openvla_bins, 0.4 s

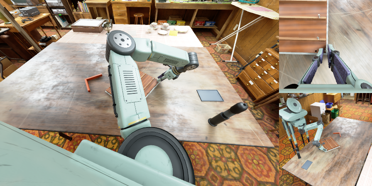R 153 -103 690, -44 24 87, 60 -64 48, 12. Base. Head 19 53. Camera 1291, 0 -60 -80

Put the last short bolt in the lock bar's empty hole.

129 129 129 160 93 154 26 128 128 128 128 128
